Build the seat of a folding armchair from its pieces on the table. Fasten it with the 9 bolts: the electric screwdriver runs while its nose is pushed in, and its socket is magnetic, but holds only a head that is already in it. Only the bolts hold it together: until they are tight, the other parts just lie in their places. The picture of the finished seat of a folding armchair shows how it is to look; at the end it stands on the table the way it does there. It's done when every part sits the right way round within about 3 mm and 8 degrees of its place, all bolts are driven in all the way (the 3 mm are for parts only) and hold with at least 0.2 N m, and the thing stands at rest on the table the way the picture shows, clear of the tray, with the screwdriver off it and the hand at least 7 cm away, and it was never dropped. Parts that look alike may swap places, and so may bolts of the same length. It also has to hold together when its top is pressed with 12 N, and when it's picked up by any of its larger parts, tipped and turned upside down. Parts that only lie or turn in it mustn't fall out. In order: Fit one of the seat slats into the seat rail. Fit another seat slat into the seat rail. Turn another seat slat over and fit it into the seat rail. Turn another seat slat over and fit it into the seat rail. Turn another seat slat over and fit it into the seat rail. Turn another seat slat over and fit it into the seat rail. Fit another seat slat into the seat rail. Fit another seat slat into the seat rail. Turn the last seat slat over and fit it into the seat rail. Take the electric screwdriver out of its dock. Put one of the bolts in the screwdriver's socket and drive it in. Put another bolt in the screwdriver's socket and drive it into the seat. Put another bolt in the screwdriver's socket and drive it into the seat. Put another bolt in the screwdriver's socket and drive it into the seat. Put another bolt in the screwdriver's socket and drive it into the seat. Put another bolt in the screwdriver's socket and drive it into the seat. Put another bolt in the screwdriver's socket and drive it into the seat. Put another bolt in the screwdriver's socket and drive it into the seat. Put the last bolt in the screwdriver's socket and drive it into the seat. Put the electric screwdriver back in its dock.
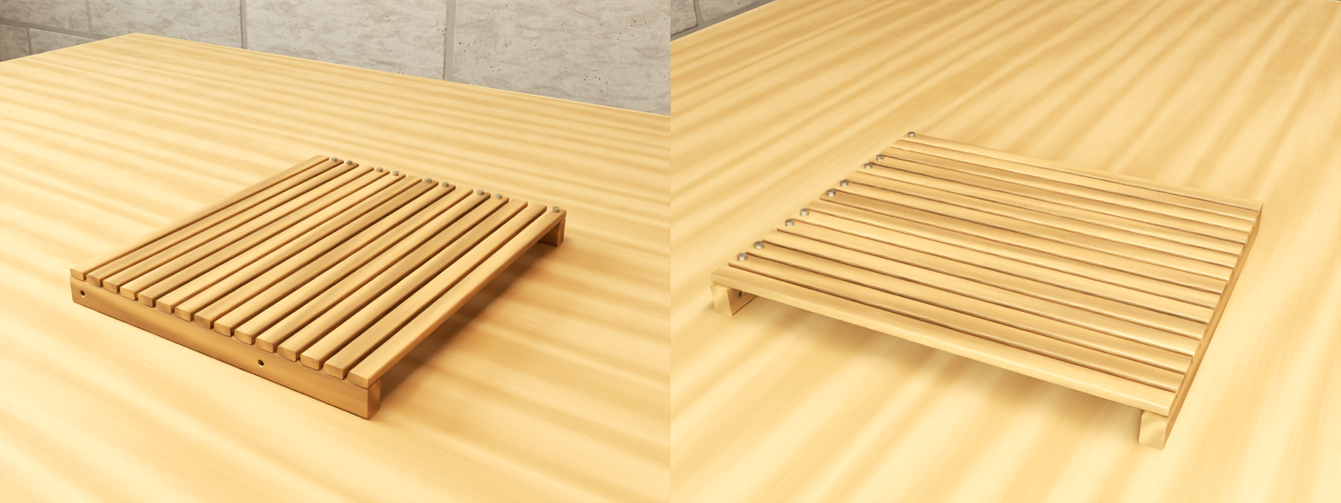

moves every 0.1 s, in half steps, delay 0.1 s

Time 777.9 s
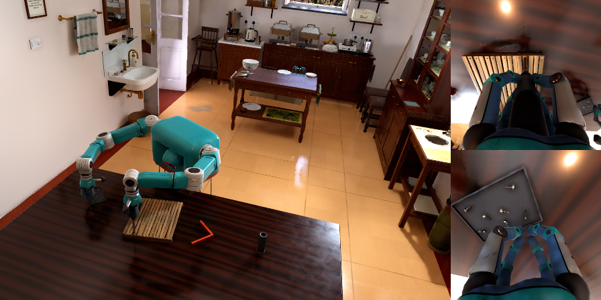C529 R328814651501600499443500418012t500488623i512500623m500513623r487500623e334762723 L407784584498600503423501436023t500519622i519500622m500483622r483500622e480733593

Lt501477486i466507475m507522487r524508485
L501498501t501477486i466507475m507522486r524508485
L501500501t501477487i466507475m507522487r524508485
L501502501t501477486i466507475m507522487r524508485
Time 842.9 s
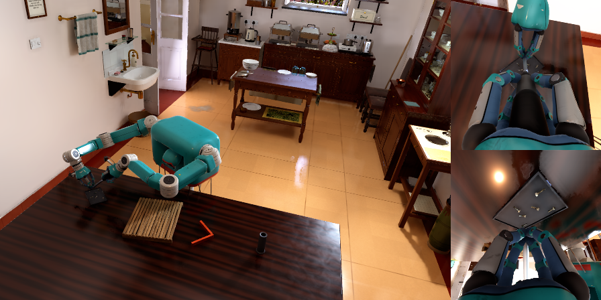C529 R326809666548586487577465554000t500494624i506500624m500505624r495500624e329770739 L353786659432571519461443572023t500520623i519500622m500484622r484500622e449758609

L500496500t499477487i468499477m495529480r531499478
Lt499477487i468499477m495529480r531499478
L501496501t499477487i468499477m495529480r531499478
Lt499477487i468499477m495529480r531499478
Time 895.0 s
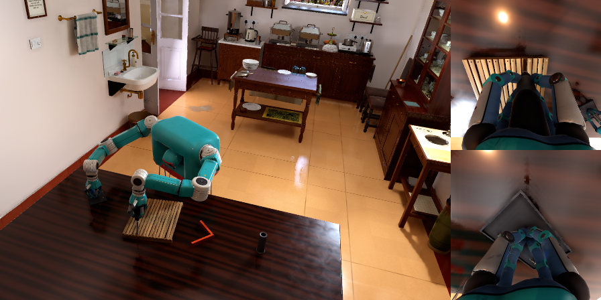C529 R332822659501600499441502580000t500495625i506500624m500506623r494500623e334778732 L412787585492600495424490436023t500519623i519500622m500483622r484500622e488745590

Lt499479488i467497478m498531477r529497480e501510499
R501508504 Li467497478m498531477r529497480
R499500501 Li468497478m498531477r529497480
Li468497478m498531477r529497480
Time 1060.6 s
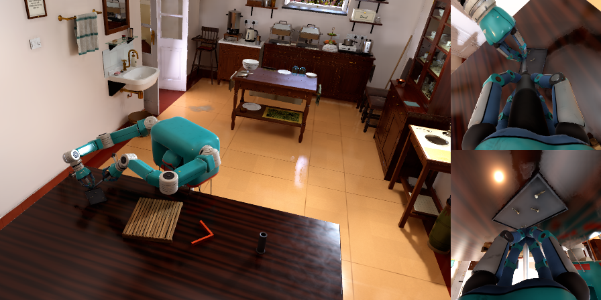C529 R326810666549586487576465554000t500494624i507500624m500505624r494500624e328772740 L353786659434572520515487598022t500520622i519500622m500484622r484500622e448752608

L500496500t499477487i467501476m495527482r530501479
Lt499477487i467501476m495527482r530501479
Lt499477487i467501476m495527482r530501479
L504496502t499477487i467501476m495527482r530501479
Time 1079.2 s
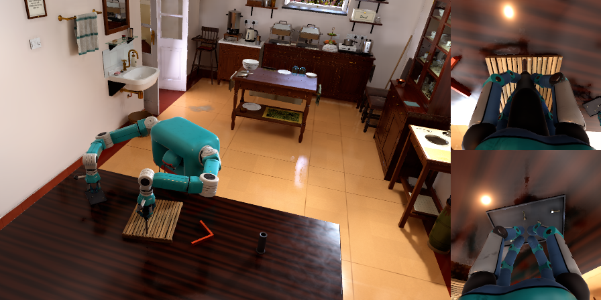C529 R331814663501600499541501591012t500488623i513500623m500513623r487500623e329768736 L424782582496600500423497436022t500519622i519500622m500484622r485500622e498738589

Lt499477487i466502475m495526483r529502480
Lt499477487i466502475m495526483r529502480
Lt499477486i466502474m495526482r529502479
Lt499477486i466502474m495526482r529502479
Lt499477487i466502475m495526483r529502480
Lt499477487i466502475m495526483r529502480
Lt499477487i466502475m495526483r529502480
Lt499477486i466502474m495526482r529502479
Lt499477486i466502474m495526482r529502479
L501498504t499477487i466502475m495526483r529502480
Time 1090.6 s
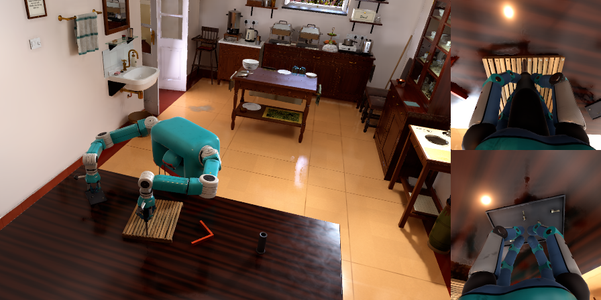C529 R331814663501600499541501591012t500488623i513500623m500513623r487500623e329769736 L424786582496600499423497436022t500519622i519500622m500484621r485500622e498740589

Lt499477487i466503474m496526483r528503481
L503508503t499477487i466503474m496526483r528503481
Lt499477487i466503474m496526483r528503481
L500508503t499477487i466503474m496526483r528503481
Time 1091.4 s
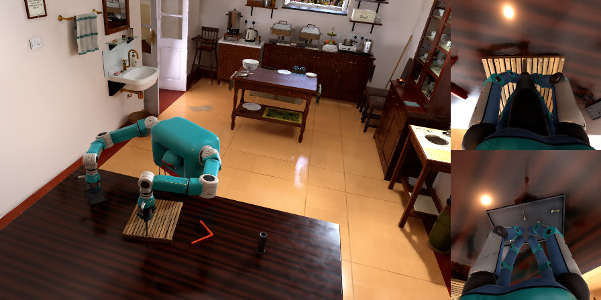C529 R331814663501600499541501591012t500488623i513500623m500513623r487500623e329769736 L424786583496600499423497436022t500519622i519500622m500484621r485500622e497740589

L503508500i466503474m496526483r528503481
Lt499477486i466503474m496526482r528503480
Li466503474m496526482r528503480
Lt499477487i466503474m496526483r528503481
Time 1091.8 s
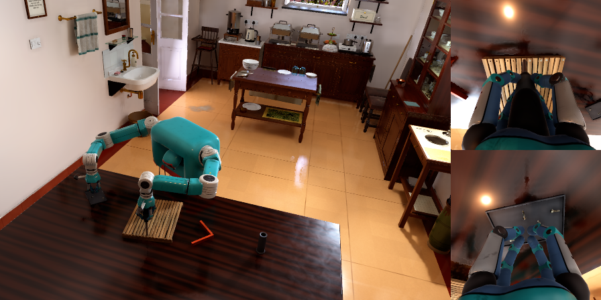C529 R331814663501600499541501591012t500488623i513500623m500513623r487500623e329769736 L424787582496600499423497436022t500519622i519500622m500484621r485500622e498740589

Lt499478487i466503474m496526483r528503481
Lt499478487i466503474m496526483r528503481e499524499
Lt499477487i466503474m496526483r528503481
Lt499477487i466503474m496526483r528503481
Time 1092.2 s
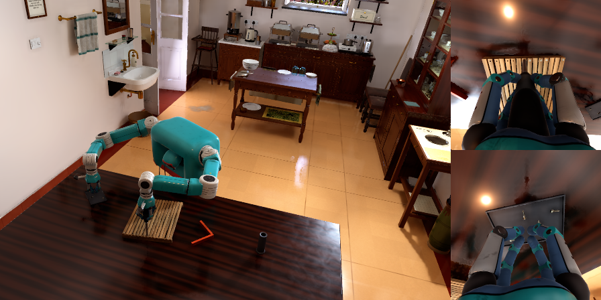C529 R331814663501600499541501591012t500488623i513500623m500513623r487500623e329768736 L424787583496600500423497436022t500519622i519500622m500484621r485500622e498742589

L504508504497500503500i466503474m496526483r528503481
L508510509494500505500t499478487i466503474m496526483r528503481
L511510509496500507500t499477487i466503474m496526483r528503481
L510512507496500507500t499477487i466503474m497526483r528503481
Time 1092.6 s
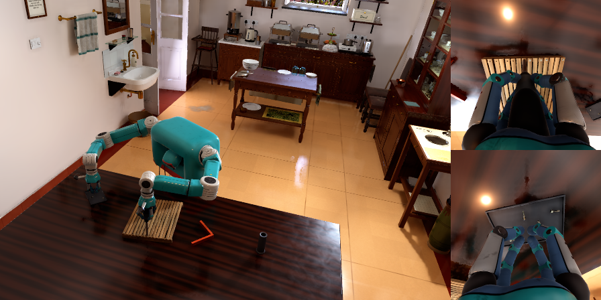C529 R331814663501600499541501591012t500488623i513500623m500513623r487500623e329768736 L425787583494600497423494436022t500519622i519500622m500484621r485500622e499742589

Lt499478487i466503474m497526483r528503481
Lt499478487i466503474m497526483r528503481
L500512500t499478487i466503474m497526483r528503481
Lt499477487i466503474m497526483r528503481
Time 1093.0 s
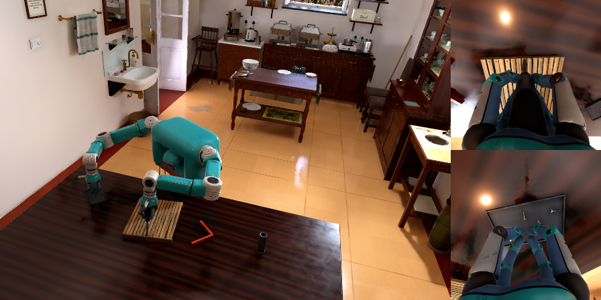C529 R331814663501600499541501591012t500488623i513500623m500513623r487500623e329768736 L426787584491599495424490436022t500519622i519500622m500484621r485500622e502742589

Lt499477487i466503474m497526483r528503481
Lt499478487i466503474m497526483r528503481
Lt499478487i466503474m497526483r528503481
L501512501t499477487i466503474m497526483r528503481
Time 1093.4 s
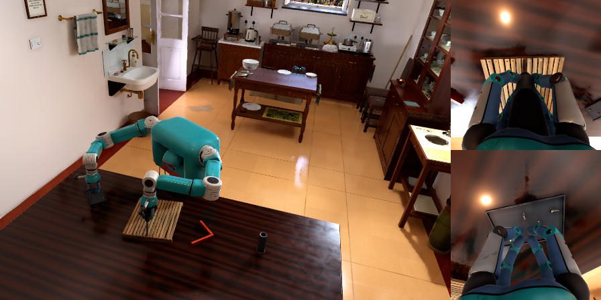C529 R331814663501600499541501591012t500488623i513500623m500513623r487500623e329768736 L425787584491599495424490436022t500519622i519500622m500484621r485500622e502742589

Lt499477487i466503474m497526483r528503481
Lt499478487i466503474m497526483r528503481
Lt499478487i466503474m497526483r528503481
Lt499478487i466503474m497526483r528503481
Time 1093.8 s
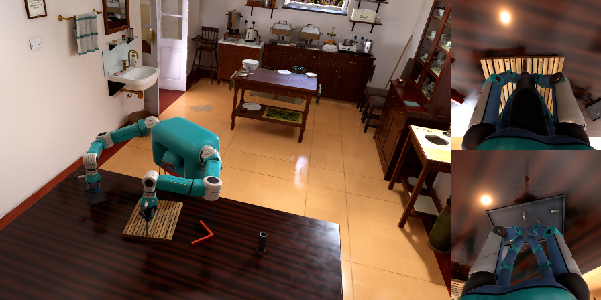C529 R331814663501600499541501591012t500488623i513500623m500513623r487500623e329768736 L425787584491599495424490436022t500519622i519500622m500484621r485500622e502742589

L500512500i466503475m497526483r528503481
Li466503475m497526483r528503481
Lt499477487i466503475m497526483r528503481
Lt499477487i466503474m497526483r528503481
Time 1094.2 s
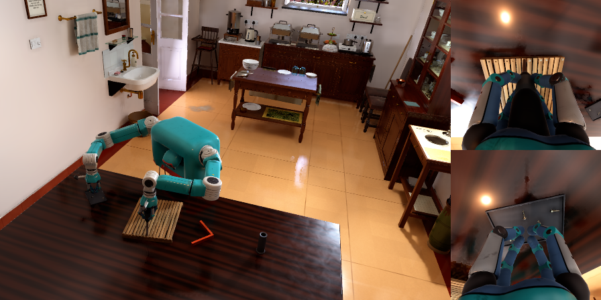C529 R331814663501600499541501591012t500488623i513500623m500513623r487500623e329768736 L425787584491599495424490436022t500519622i519500622m500484621r485500622e502743589

L503512500i466503474m497526483r528503481
Lt499478487i466503474m497526483r528503481
Lt499478487i466503475m497526483r528503481
L500512500t499478487i466503475m497526483r528503481
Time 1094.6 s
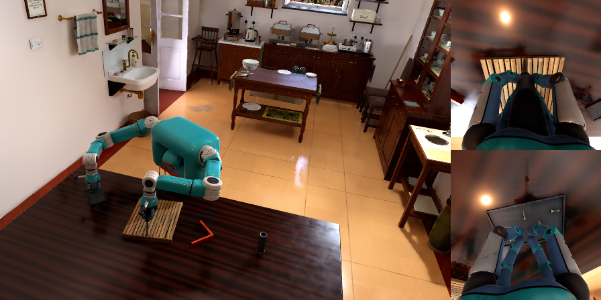C529 R331814663501600499541501591012t500488623i513500623m500513623r487500623e329768736 L425788584491599495424490436022t500519622i519500622m500484621r485500622e502743589

Lt499478487i466503475m497526483r528503481
Li466503475m497526483r528503481
Li466503475m497526483r528503481
L501512501t499477487i466503475m497526483r528503481
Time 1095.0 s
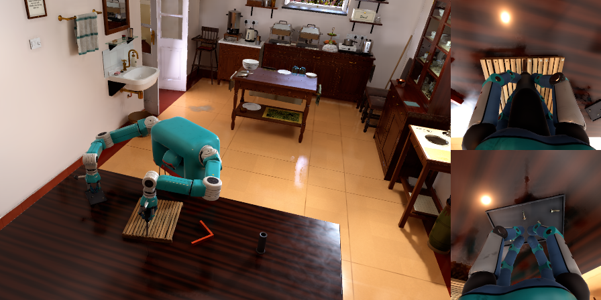C529 R331814663501600499541501591012t500488623i513500623m500513623r487500623e329768736 L425788584491599495424490436022t500520622i519500622m500484621r485500622e502743589

Li466503475m497526483r528503481
Li466503475m497526483r528503481
Li466503475m497526483r528503481
Li466503475m497526483r528503481
Li466503475m497526483r528503481
Li466503475m497526483r528503481
Li466503475m497526483r528503481
Li466503475m497526483r528503481
Li466503475m497526483r528503481e496544498
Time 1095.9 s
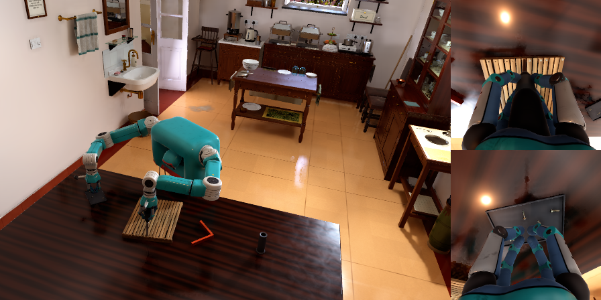C529 R331814663501600499541501591012t500488623i513500623m500513623r487500623e329768736 L425788584491599495424490436022t500520622i519500622m500484621r485500622e502743589

Li466503475m497526483r528503481
Li466503475m497526483r528503481
Lt500481489i472500484m500523485r523500484
Lt500485493i479500489m500517490r517500490
Lt500489495i483500493m500512494r512500493
L501512499500500500500t500491497i486500495m500509496r509500496
L501512499497498500500t500493497i488500496m500507497r507500497
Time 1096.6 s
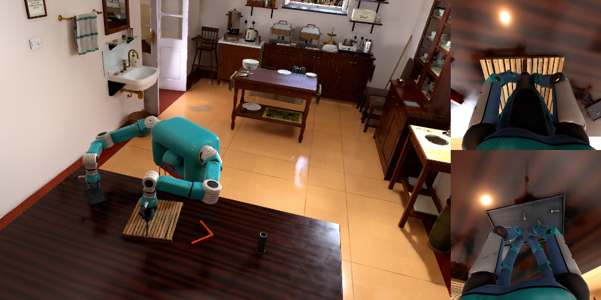C529 R331814663501600499541501591012t500488623i513500623m500513623r487500623e329768736 L425788584491599495424490436023t500520623i519500622m500484621r484500622e501747589

L501514499497498500500t500494497i490500496m500506497r506500497
L502512496497500500500t500495498i491500497m500505498r505500498
L502512496497500500500i492500497m500504498r504500498
Lt500496499i493500498m500504499r504500499
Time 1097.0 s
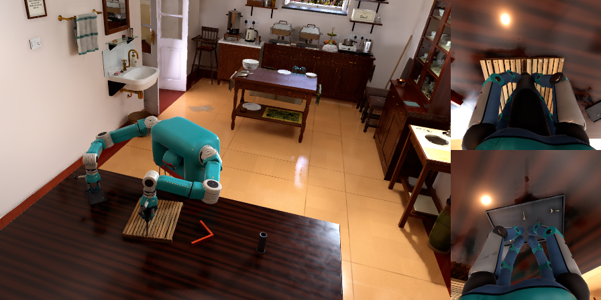C529 R331814663501600499541501591012t500488623i513500623m500513623r487500623e329768736 L425788584491599493424488436024t500520623i520500623m500483621r483500622e501747589

Lm500504499r504500499
L502514496497500500500
Li494500498m500503499r503500499
Lt500497499
hold
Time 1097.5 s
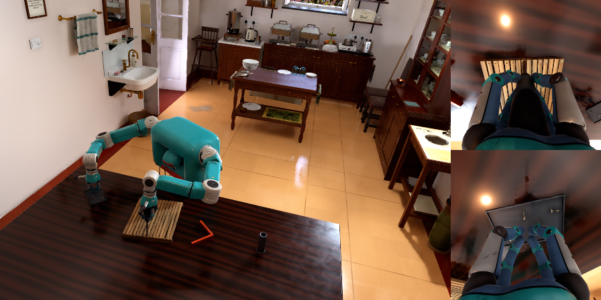C529 R331814663501600499541501591012t500488623i513500623m500513623r487500623e329768736 L425788584491599492424488437025t500520623i520500623m500482622r482500622e501747589

Li494499498m499503499r503499499
Li494499498m499503499r503499499
Li494499498m499503499r503499499
Lt500495498i491499497m499508498r507499497
Lt500488494i481499490m499518491r518499491
Lt500480489i470499482m499528483r528499483
Lt500477486i467499477m499531478r531499478
L503510497t500478487i467499478m499530479r530499479
L503504497i468499478m499530479r530499479
L503496497i468499478m499530480r530499479
L503496497i468499478m499530480r530499479
Li468499478m499530480r530499479
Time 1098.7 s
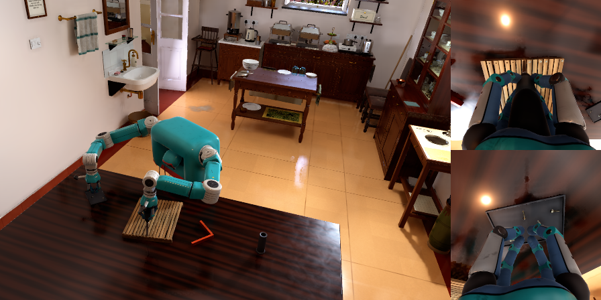C529 R331814663501600499541501591012t500488623i513500623m500513623r487500623e329768736 L425787584491599492424488436023t500519622i518500622m500483621r484500622e501747589

Li468498478m499530480r530498479
Li468498478m498530479r530498479
Li468498478m498530479r530498479
Li468498477m498530479r530498479
Li468498477m498530479r530498479
Li468498477m498530479r530498479
Li468498477m498530479r530498479
Li468498477m498530479r530498479
Li468498477m498530479r530498479
Li468498477m498530479r530498479
Li467498477m498530479r530498479
Li467498477m498530479r530498479
Li467498477m498530479r530498479
Li467498477m498530479r530498479
Li468498477m498530479r530498479
Li468498477m498530479r530498479
Li468498477m498530479r530497479
Li468497477m498530479r530497479
Li468497477m497530479r530497479
Li468497477m497530479r530497479
Li468497477m497530479r530497479
Li468497478m497530479r530497479
Li468497478m497530479r530497479
Li468497478m497530479r530497479
Li468497478m497530479r530497479
Li468497478m497530479r530497479
Li468497478m497530479r530497479
Li468497478m497530479r530497479
Lt499479488i468497478m497531479r530497479
Lt499479488i468497478m497531479r530497479
Lt499479488i468497478m497531479r530497479
Lt499479488i468497478m497531478r530497479
Lt499479488i468497478m497531478r530497479
Lt499479488i468497478m497531478r530497479
Lt499479488i468497478m497531478r530497479
Lt499479488i468497478m497531478r530497479
Lt499479488i468497478m497531478r530497479
Lt499479488i468497478m497531478r530497479
Lt499479488i468497478m497531478r530497479
Lt499479488i468497478m497531478r530497479
Lt499479488i468497478m497531478r530497478
Lt499479488i468497478m497531477r530497478
Lt499479488i468497478m497531477r530497478
Lt499479488i468497478m497531477r530497478
Lt499479488i468497478m497531477r530497478
Lt499479488i468497478m497531477r531497478
Lt499479488i468497478m497531477r531497478
Lt499479488i468497478m497531477r531497478
Lt499479488i468497478m497531477r531497478
Lt499479488i468496478m497531477r531497478
Lt499479488i468496478m496531477r531497478
Lt499480488i468496478m496531477r531496478
Lt499480488i468496478m496531477r531496478
Lt499480489i468496478m496531477r531496478
Lt499480489i468496478m496531477r531496478
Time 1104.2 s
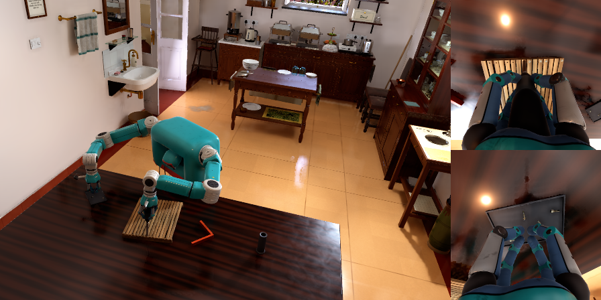C529 R331814663501600499541501591012t500488623i513500623m500513623r487500623e329768736 L425787584491599492424488436023t500519622i518500622m500483621r484500622e502747589

Lt499480489i468496478m496531477r531496478
Lt499480489i468496478m496531477r531496478
Lt499480489i469496478m496531477r531496478
R497500497500496500500 Lt499480489i469496478m496531477r531496478
R487506493500488500500 Lt499480489i469496478m496531477r531496478
R479512490500480500500 Lt499480489i469496478m496532477r531496478
R474518487500476500500 Lt499480489i469496479m496532477r531496478
R476520487500480500500 Lt499480489i469496479m496531477r531496478
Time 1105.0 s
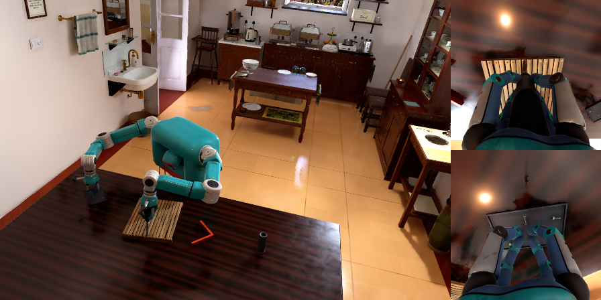C529 R328816662501600499534501594012t500488623i513500623m500513623r487500623e329768734 L425787584491599492424488436023t500519622i519500622m500483621r484500622e502747589

R486516491500488500500 Lt499480489i469496478m496531477r531496478
R494512497 Lt499480489i469496478m496531477r531496478
R497512500 Lt499480489i469496478m496531477r531496478
R500510500 Lt499480489i469496479m496531477r531496478
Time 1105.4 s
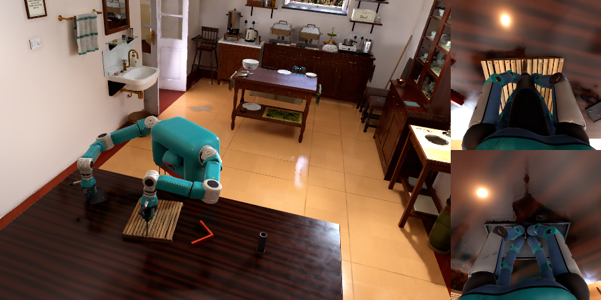C529 R325820660501600499524500597012t500488623i513500623m500513623r487500623e330769732 L425787584491599492424488436023t500519622i519500622m500484621r484500622e502747589

Lt499480489i469496479m496531477r531496478
Lt499480489i469496479m496532477r531496478
Lt499480489i469496479m496532477r531496478
Rt500499501 Lt499480489i469496479m496531477r531496478
Lt499480489i469496478m496531477r531496477
Rt500498501i501500501 Lt499480489i469496479m496531477r531496478
Lt499480489i469496479m496531477r531496478
R503500503501500501500 Lt499480489i469496479m496531477r531496478
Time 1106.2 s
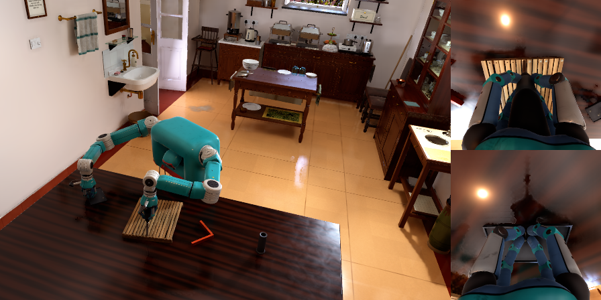C529 R324822660501600499524501597011t500488623i512500623m500513623r487500623e331770732 L425787584491599492424488436023t500519622i519500622m500484621r484500622e502747589

Lt499480489i469496478m496531476r531496477
R501502501t500498501 Lt499480489i469496478m496531476r531496477
Rt500503500i496500500m500496500r504500500 Lt499480489i469496478m496531477r531496477
Rt500504500i495500500m500495500r505500500 Lt499480489i469496478m496531477r531496477
Rt500505500i495500500m500495500r505500500 Lt499480489i469496478m496531477r531496477
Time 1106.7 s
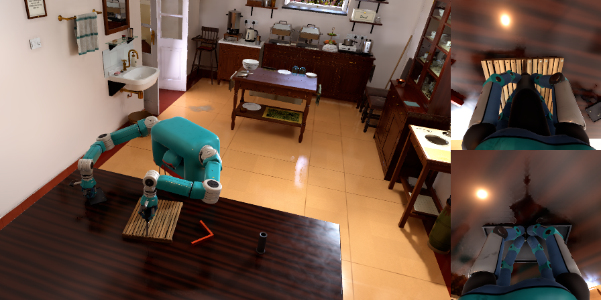C529 R325822660500600499524501597011t500488623i512500623m500512623r488500623e331770732 L426787584491599492424488436023t500519622i519500622m500484621r484500621e502747589

Rt500504501i494500500m500495500r506500500 Lt499480490i469496479m496531478r531496478
R501492501t500505500i495500500m500494500r506500500 Lt499480489i469496478m496531477r531496477
R501494501t500503500i497500499m500496499r503500499 Lt499480489i469496478m496531477r531496477
R500504500t500507496i489500494m500490494r510500494 Lt499480489i469496478m495531477r531496477
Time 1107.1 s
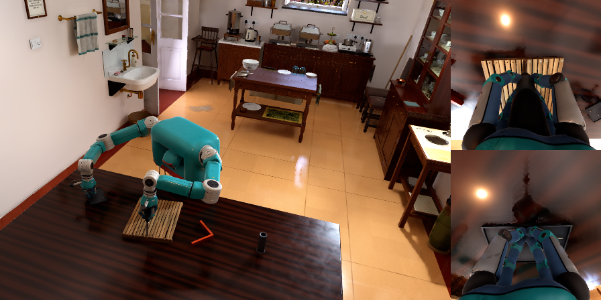C529 R325822660500600499524501597003t500492624i508500624m500508624r492500624e331770732 L425787584491599492424488436023t500519623i519500622m500484621r484500622e502747589

R500508500t500512493i482500490m500483490r517500490 Lt499480489i469496478m495531477r531496477
R503506500t500514491i479500487m500481487r520500487 Lt499480489i469496478m495531477r531496477
Rt500514492m500481488r519500488 Lt499480489i469496479m495531477r531496477
R503504500 Lt499480489i469496479m495531477r531496477
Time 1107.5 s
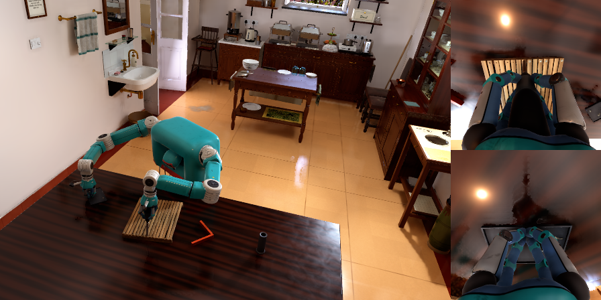C529 R324822660500600499524501597000t500494624i506500624m500506623r494500623e331770732 L426787584491599492424488436023t500519623i519500622m500484621r484500621e502747589

Lt499480489i469495479m495531477r531496477
Lt499480489i469495479m495531477r531496477
R503502500 Lt499480489i469495479m495531477r531496477
Lt499480489i469495479m495531477r531496477
Lt499480489i469495479m495531477r531496477
Lt499480489i469495479m495531477r531496477
Lt499480489i469495479m495531477r531496477
Lt499480489i469495479m495531477r531496477
Re503514500 Lt499480489i469495479m495531477r531496477
Lt499481489i469495479m495531477r531496477
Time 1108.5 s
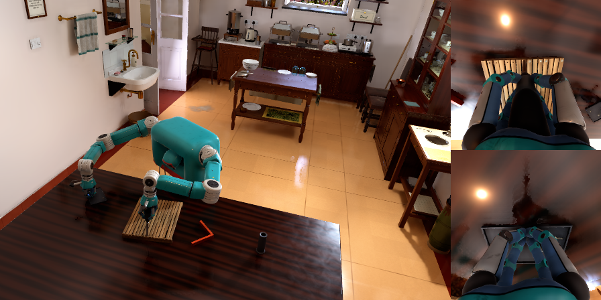C529 R325822660500600499524501597000t500494624i506500624m500506623r495500623e331770732 L426787584491599492424488436023t500519623i519500622m500484621r484500621e502747589

Lt499481489i469495479m495531477r531496477
Lt499481489i469495479m495531477r531495477
Lt499481489i469495479m495531477r531495477
Lt499481489i469495479m495531477r531495477
Lt499481489i469495479m495531477r531495477
Lt499481489i469495479m495531477r531495477
Lt499481489i469495479m495531477r531495477
Lt499481490i470495479m495531477r531495477
Lt499481490i470495479m495531477r531495477
Lt499481490i470495479m495531477r531495477
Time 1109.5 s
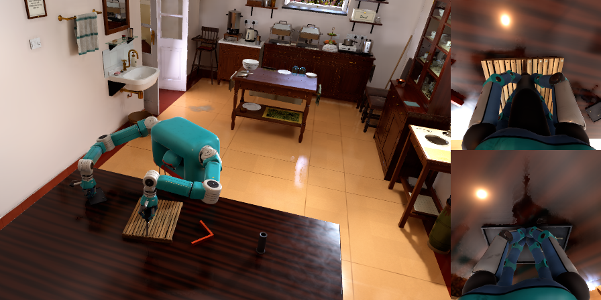C529 R325822660500600499524501597000t500494624i506500624m500506623r495500623e331771732 L426787584491599492424488436023t500519623i519500622m500484621r484500621e501747589

Lt499481489i470495479m495531477r531495477
Lt499481489i470495479m495531477r531495477
Lt499481490i470495479m495531477r531495478
Lt499481490i470495479m495531477r531495478
Lt499481490i470495479m495531477r531495477
Lt499481490i470495479m495531477r531495477
Lt499481490i470495479m495531477r531495478
Lt499481490i470495479m495531477r531495478
Lt499481490i470495479m495531477r531495478
Lt499481490i470495479m495531477r531495478
Lt499481490i470495479m495531477r531495478
Lt499481490i470495479m494531477r531495478
Lt499481490i470495479m494531477r531495478
Lt499481490i470495479m494531477r531495478
Lt499481490i470495479m494531477r531495478
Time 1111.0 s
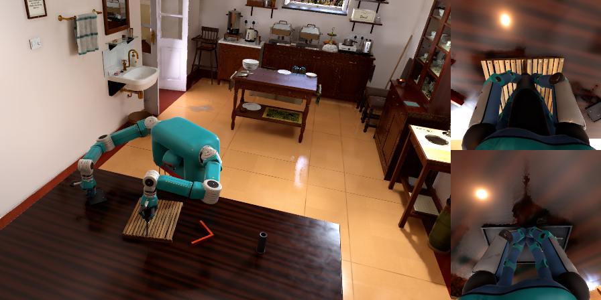C529 R325822660500600499524501597000t500494624i506500624m500506623r495500623e331771732 L426787584491599492424488436023t500519623i519500622m500484621r484500622e501747589

Lt499481490i470495479m494531477r531495478
Lt499481490i470495479m494531477r531495478
Lt499481490i470495479m494531477r531495478
Lt499481490i470495479m494531477r531495478
Lt499481490i470495479m494531477r531495478
Lt499481490i470495479m494531477r531495478
Lt499481490i470495479m494531477r531495478
Lt499481490i470495479m494531477r531495478
Lt499481490i470495479m494531477r531495478
Lt499481490i470495479m494531477r531495478
Lt499481490i470495479m494531477r531495478
Lt499481490i470495479m494531477r531495478
Lt499481490i470495479m494531477r531495478
Lt499481490i470495479m494531477r531495478
Lt499481490i470494479m494531477r531495478
Lt499481490i470494479m494531477r531495478
Lt499481490i470494479m494531477r531495478
Lt499481490i470494479m494531477r531495478
Lt499481490i470494479m494531477r531495478
Lt499481490i470494479m494531477r531495478
Lt499481490i470494479m494531477r531495478
R503494500 L509500495498498507500t499482490i470494479m494531477r531495478
R501484499 L520500492501498516500t499482490i470494479m494531477r531495478
